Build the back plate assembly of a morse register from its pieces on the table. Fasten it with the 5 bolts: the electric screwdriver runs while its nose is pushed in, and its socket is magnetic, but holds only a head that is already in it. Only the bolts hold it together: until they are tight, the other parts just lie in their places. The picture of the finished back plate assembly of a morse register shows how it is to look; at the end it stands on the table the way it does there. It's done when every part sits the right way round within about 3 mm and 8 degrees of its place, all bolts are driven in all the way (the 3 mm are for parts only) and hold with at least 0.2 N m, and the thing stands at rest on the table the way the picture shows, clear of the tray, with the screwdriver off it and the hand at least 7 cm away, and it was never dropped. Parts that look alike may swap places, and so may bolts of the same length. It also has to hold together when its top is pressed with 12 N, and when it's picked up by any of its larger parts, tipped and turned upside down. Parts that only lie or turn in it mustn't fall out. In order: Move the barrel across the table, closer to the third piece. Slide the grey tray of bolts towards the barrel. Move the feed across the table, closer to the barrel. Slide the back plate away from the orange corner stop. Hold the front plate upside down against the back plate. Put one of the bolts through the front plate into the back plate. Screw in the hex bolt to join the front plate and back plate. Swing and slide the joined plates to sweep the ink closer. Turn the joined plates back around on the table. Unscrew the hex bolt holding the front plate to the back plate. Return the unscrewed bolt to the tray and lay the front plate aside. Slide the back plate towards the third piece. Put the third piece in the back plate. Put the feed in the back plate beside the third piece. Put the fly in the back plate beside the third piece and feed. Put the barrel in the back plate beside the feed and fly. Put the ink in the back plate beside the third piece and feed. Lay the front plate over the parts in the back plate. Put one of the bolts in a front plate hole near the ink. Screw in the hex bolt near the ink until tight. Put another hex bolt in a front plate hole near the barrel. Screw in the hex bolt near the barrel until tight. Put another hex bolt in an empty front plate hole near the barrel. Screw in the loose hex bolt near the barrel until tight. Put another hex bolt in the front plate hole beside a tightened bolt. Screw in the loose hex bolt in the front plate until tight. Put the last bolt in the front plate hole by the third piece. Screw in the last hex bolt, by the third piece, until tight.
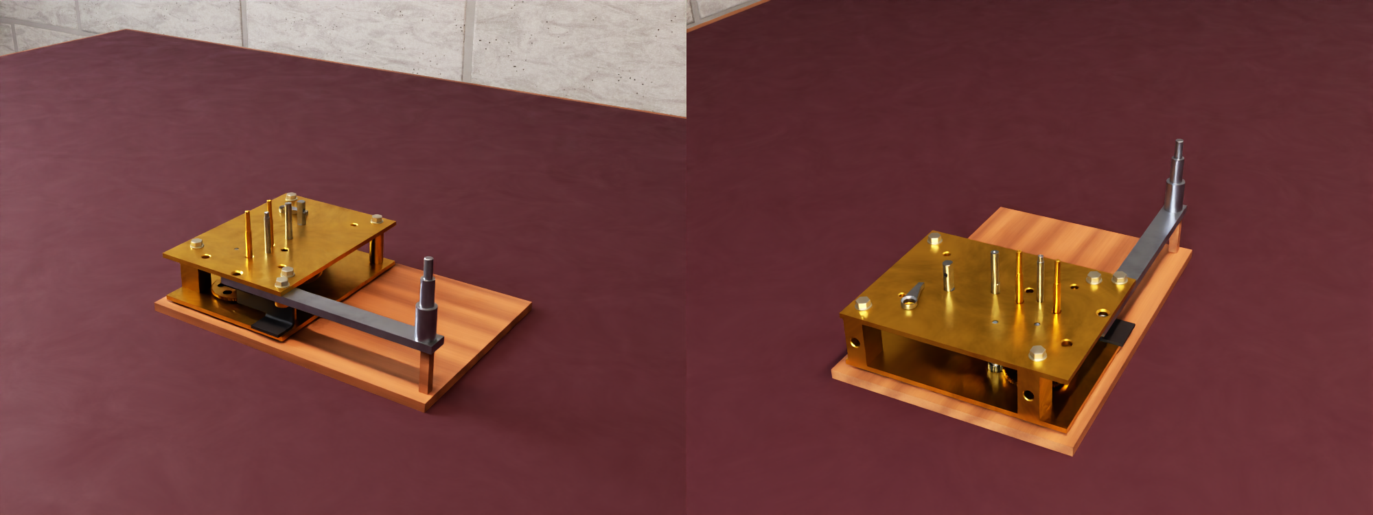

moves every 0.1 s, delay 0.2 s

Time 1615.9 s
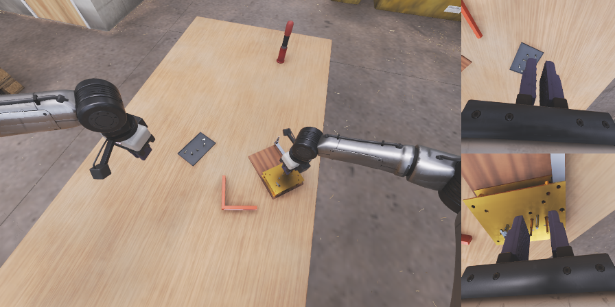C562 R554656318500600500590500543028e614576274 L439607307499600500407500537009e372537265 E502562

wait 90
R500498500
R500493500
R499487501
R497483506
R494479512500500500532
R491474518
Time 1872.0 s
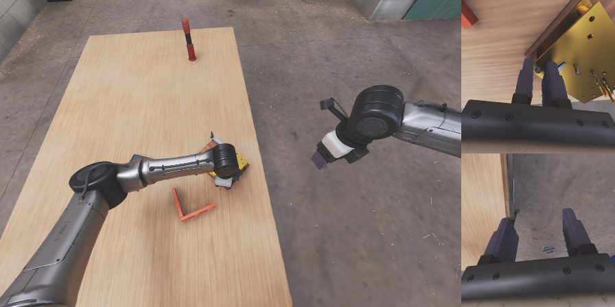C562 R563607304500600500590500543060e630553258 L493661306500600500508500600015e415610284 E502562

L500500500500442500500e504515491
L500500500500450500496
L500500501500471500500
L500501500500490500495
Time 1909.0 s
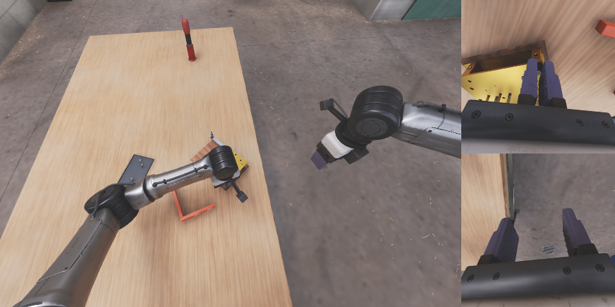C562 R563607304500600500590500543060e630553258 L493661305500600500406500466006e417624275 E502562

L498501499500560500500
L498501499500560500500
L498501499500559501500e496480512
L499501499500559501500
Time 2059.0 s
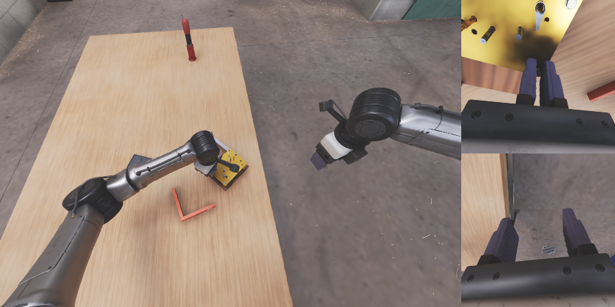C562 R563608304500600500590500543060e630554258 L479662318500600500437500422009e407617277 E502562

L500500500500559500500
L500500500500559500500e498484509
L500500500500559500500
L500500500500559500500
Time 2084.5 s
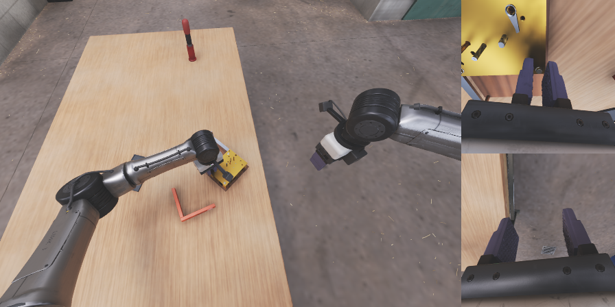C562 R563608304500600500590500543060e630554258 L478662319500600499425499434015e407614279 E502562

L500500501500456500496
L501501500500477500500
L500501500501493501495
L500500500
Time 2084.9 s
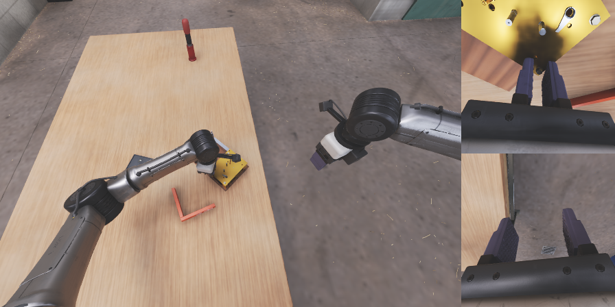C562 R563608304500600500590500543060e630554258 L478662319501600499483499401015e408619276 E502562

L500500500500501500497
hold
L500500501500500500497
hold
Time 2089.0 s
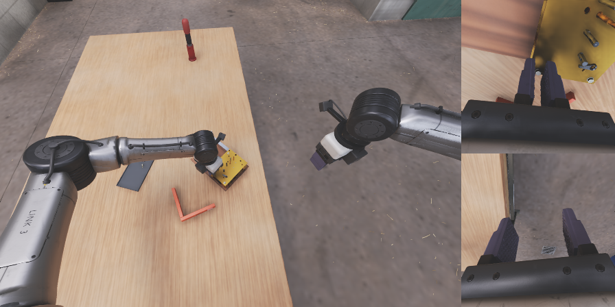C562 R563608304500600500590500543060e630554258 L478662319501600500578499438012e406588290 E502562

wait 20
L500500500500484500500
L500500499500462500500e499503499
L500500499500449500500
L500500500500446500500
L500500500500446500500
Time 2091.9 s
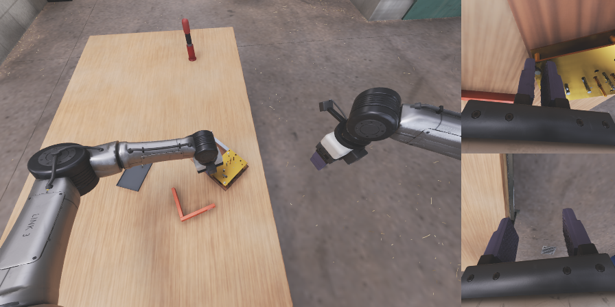C562 R563608304500600500590500543060e630554258 L477661318501600501588499547012e405593288 E502562

L500500500500445500500
L500500500500445500500
L499501500500446500500e500509497
L500500500500446500500
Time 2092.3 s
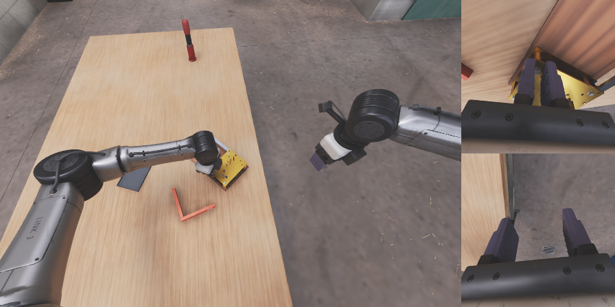C562 R563609304500600500590500543060e630554258 L478662318500600501527499596012e405597287 E502562

L500500500500446500500
L500500500500446500500
L500500500500445500500e500510496
L500500500500445500500
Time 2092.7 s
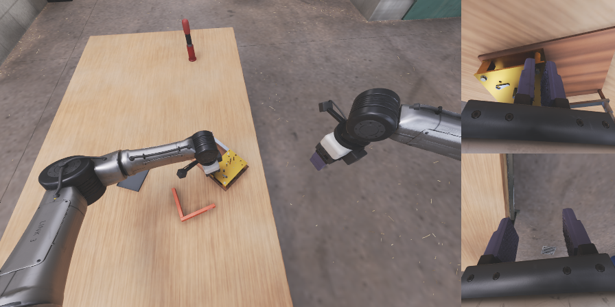C562 R563608304500600500590500543060e630554258 L478662318500600501449499586012e405601285 E502562

L500500500500446500500
L500500499500446500500
L500501499500446500500e502512494
L500500500500446500500
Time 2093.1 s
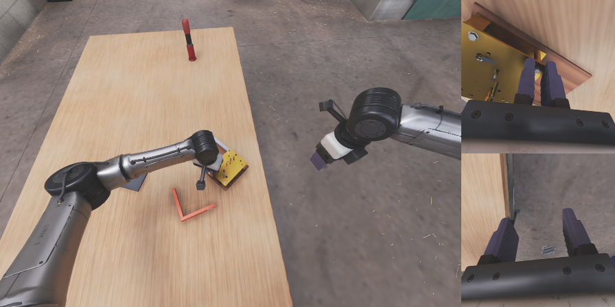C562 R563608304500600500590500543060e630554258 L478661318499600500403499523012e405606283 E502562

L500499501500446500500
L500500500500446500500
L500500500500445500500e503512493
L500501500500445500500
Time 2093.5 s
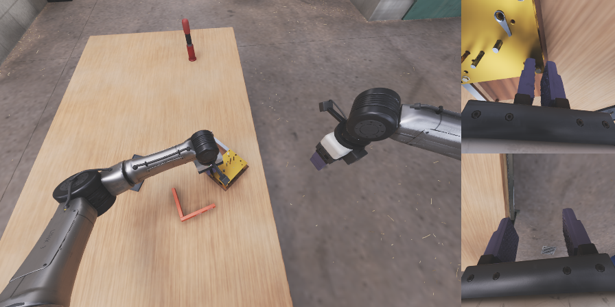C562 R563608304500600500590500543060e630554258 L478661319499600499416499446012e406612280 E502562

L500500501500446500497
L501500500500462500497
L500500499501484500497
L500500500501497500497
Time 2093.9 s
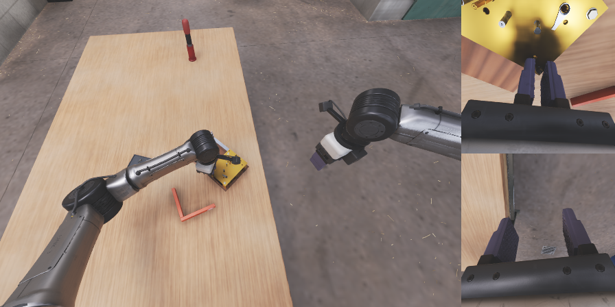C562 R563608304500600500590500543060e630554258 L478662319500600499479499402012e408618276 E502562

L499500501500500500500
hold
hold
L500500501500517500500
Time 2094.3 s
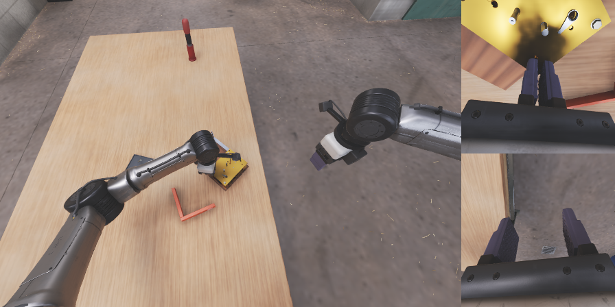C562 R563608304500600500590500543060e630554258 L478662319500600499486499401006e408619276 E502562

L500500501500541500500e495486508
L500500501501555500500
L500500501501559500500
L500500501500560500500
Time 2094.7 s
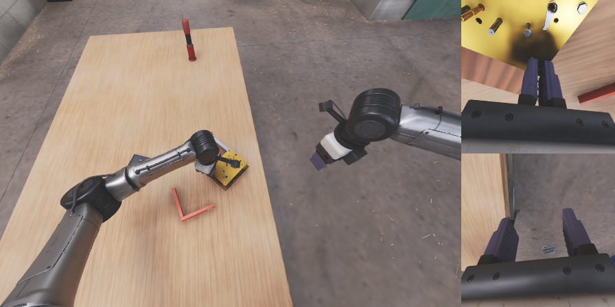C562 R563608304500600500590500543060e630554258 L478662319500600499450499414006e407617277 E502562

L499500501500560500500e496483509
L500500501500559500500
L500500501500559500500
L500500501501559500500
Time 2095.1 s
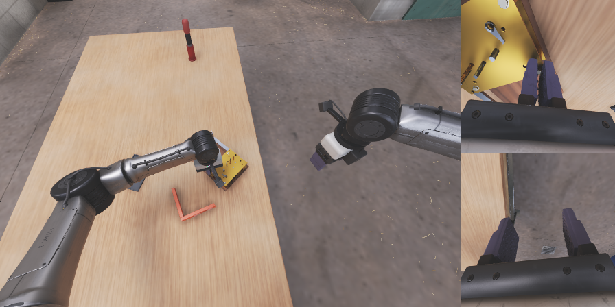C562 R563608304500600500590500543060e630554258 L478662318500600500401500484006e405610281 E502562

L500500501501559500500e498485507
L499500501500559500500
L499500501500559500500
L499500501501559500500
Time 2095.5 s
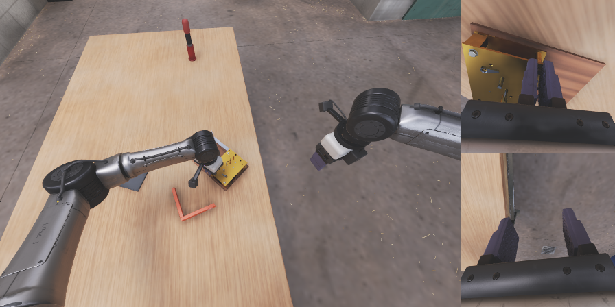C562 R563608304500600500590500543060e630554258 L478662318500600500424500565006e405604284 E502562

L499500501501559500500e500486506
L499500501500559501500
L499500501500559501500
L499500501501559500500
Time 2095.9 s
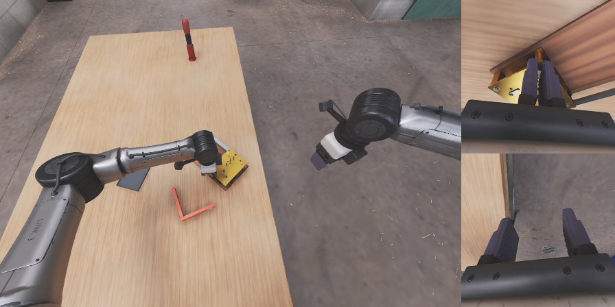C562 R563608304500600500590500543060e630554258 L478662318500600500501500600006e404599286 E502562

L499500501501559500500
L499500501500558501500e502487505
L499500501500559501500
L499500501501559500500
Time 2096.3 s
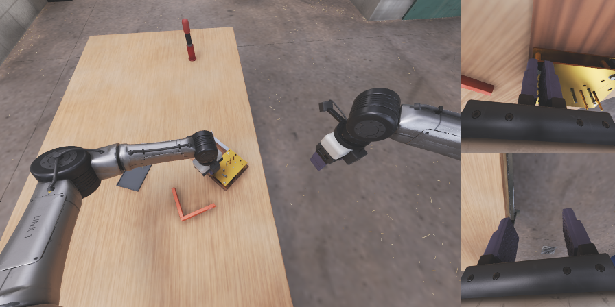C562 R563608304500600500590500543060e630554258 L478662318501600500577499563006e405595288 E502562

L499500501501559500500
L499500501501559500500
L500500501500558500506e503488505
L500500501500542500500
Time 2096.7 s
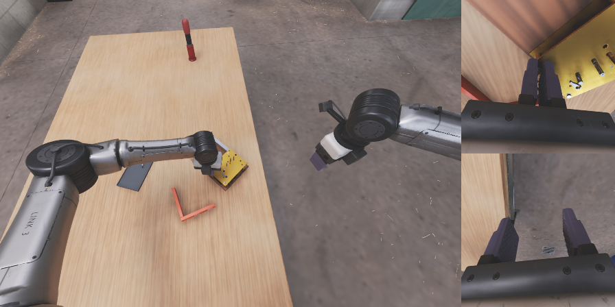C562 R563608304500600500590500543060e630554258 L477662318500600500598500482006e405591289 E502562

L500500501500518500500
hold
hold
hold
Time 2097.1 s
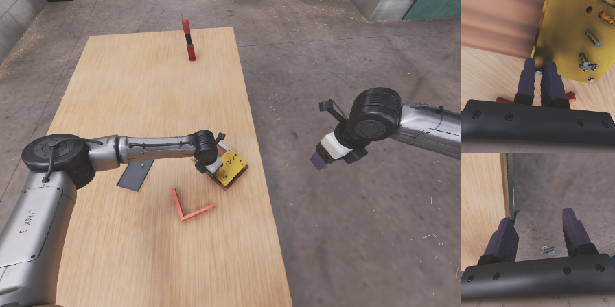C562 R563608304500600500590500543060e630554258 L477662319501600499578499438012e406587291 E502562

hold
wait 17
L500500500500495500500
L500500500500474500500
L500500500500453500500
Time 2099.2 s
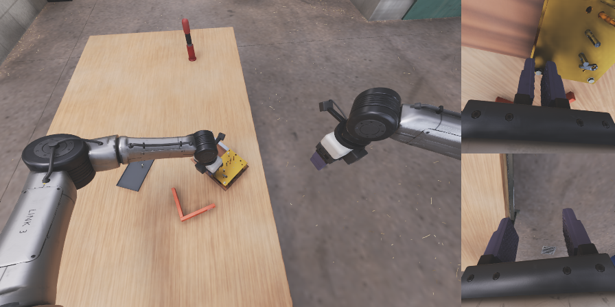C562 R563608304500600500590500543060e630554258 L478662319501600499579499439012e406587291 E502562

L500500500500443500500
L500500500500441501500
L501500500500441501500e500507497
L501501500501441500500
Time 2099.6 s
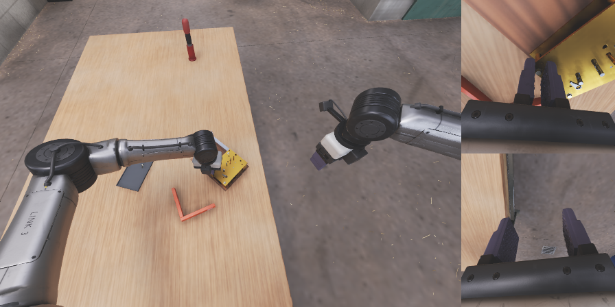C562 R563608304500600500590500543060e630554258 L477662318501600500600499502012e405590289 E502562

L500500500501441500500
L500500499500441500500
L500500500500441500500e499509497
L501500501500441500500
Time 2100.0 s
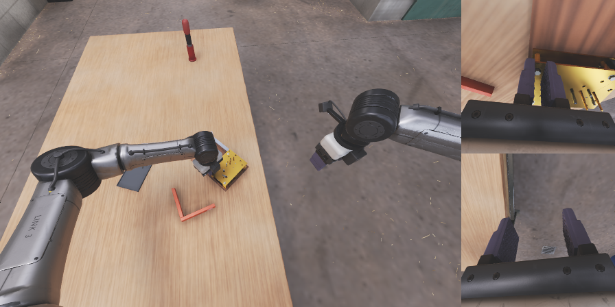C562 R563609304500600500590500543060e630554258 L477662318500600501563499578012e405595288 E502562

L500500501500441500500
L500500499500441500500
L500501499500441500500e500511495
L500500500500442500500
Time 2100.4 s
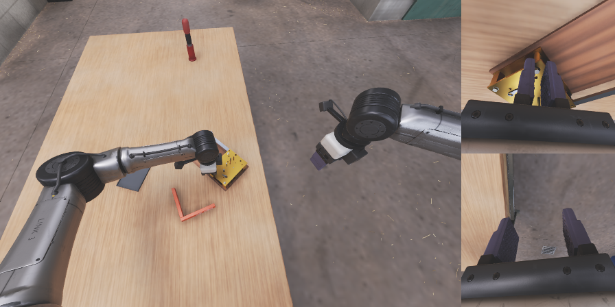C562 R563608304500600500590500543060e630554258 L478662318499600501480499598012e405599286 E502562

L500500501500442500500
L500500500500441500500
L500500499500441500500e501512494
L500500500500441500500
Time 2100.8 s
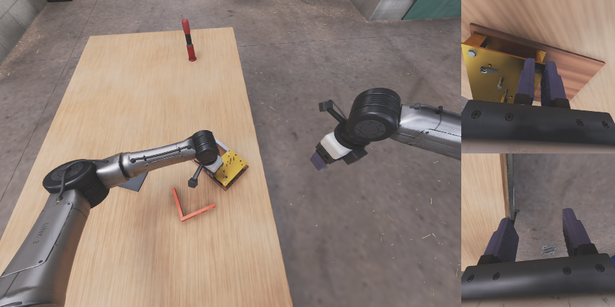C562 R563608304500600500590500543060e630554258 L478662318499600500412499548012e405604284 E502562

L501500501500441500500
L500501500500441500500e502514493
L500500500500441500500
L500500500501441500500
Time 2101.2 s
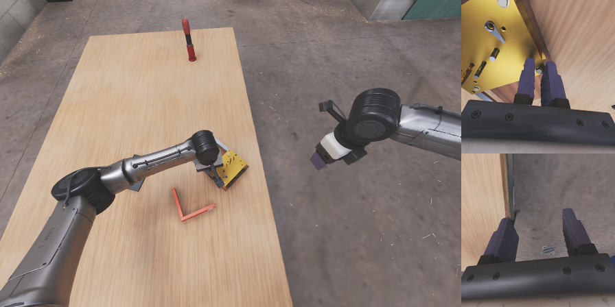C562 R563608304500600500590500543060e630554258 L479662318499600499407499464012e406610281 E502562

L500500500500441500500
L500500500500447500497e504513493
L500501500500468500505
hold
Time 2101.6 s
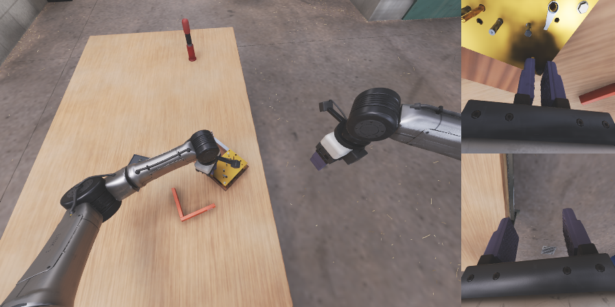C562 R563608304500600500590500543060e630554258 L478662319500600499467499406012e407617277 E502562

L500500501501499500505
hold
L500500501500500500505
L500500501500505500500
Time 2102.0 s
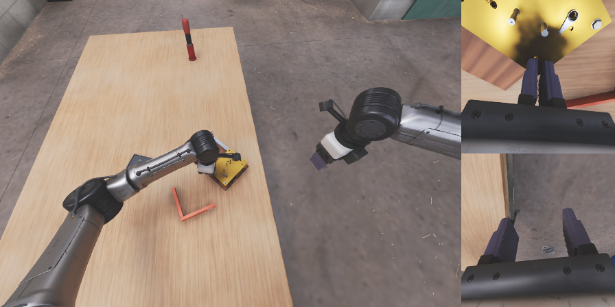C562 R563608304500600500590500543060e630554258 L478662319500600500485500401006e408618276 E502562

L500500501500527500500
L500500501500548500500
L500500501500557500500e495483509
L500500501500559500500
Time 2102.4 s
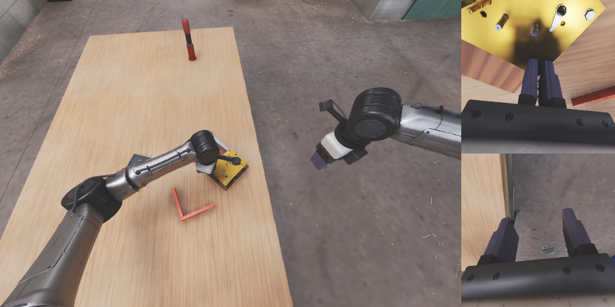C562 R563608304500600500590500543060e630554258 L478662319500600499460499408006e408617277 E502562

L500500501500560500500
L500499501500559500500
L500499501501559500500e497483508
L500499501501559500500
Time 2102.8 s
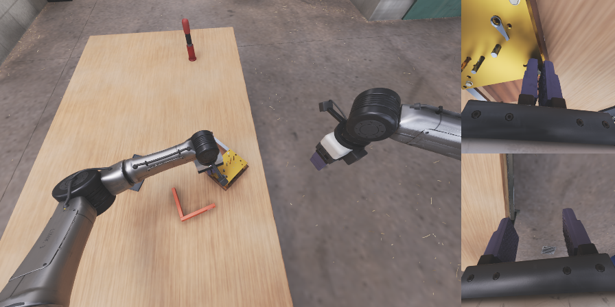C562 R563608304500600500590500543060e630554258 L479662318500600499404499471006e406611280 E502562

L500499501500559500500
L500499501500559500500
L500499501500559500500
L500499501500559500500e499485507
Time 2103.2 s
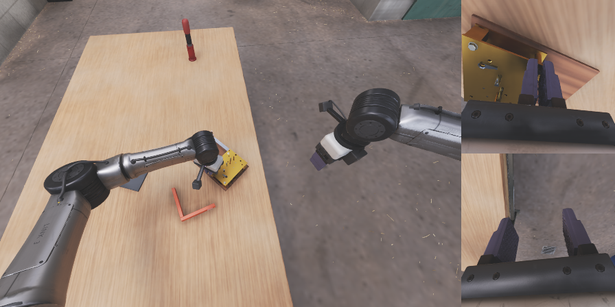C562 R563608304500600500590500543060e630554258 L478662318499600500416500555006e405605283 E502562

L500499501500559500500
L500499501500559500500
L500499501501559500500
L500499501501559500500e501487505
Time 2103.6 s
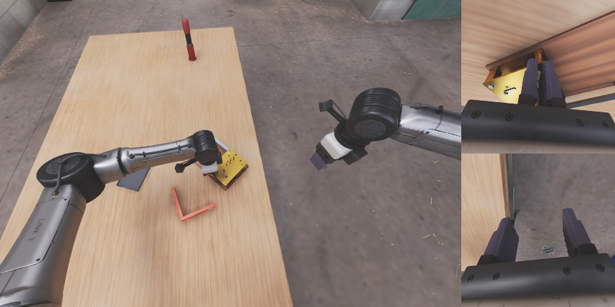C562 R563608304500600500590500543060e630554258 L478662318500600500489500599006e405599286 E502562

L500499501500559500500
L500499501500558500500
L500499501500558500500
L500499501501559500500e502488505
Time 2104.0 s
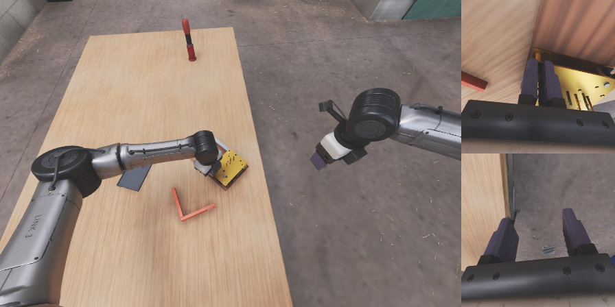C562 R563608304500600500590500543060e630554258 L478662318500600500569500573006e405595288 E502562

L500499501501559500500
L500499501500559500500
L500499501500559500500
L500499501500554500514
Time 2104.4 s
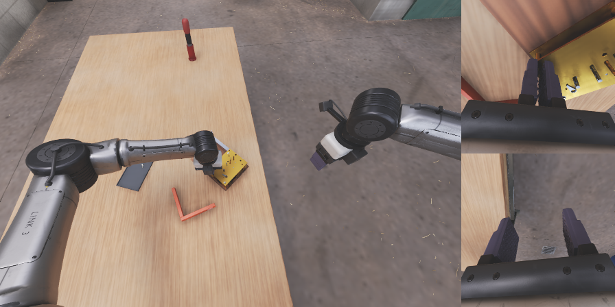C562 R563608304500600500590500543060e630554258 L477662318500600500600500494006e406590290 E502562

L500499501501532500506
L500499501501511500500
hold
L500500500
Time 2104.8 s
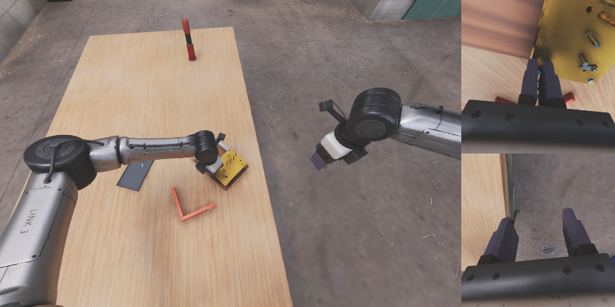C562 R563608304500600500590500543060e630554258 L478662319500600500578500438008e406588291 E502562

L500501499499500500496
hold
hold
L500500500500500500497
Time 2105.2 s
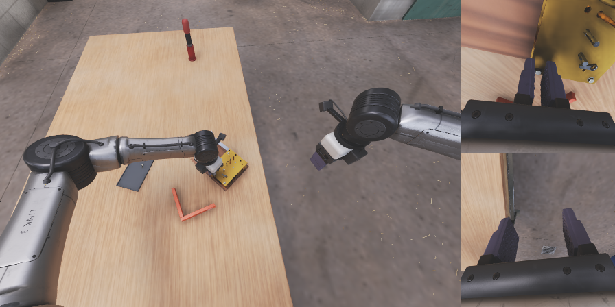C562 R563608304500600500590500543060e630554258 L478662319500600500578500437013e406588290 E502562

hold
L500500500
hold
hold
hold
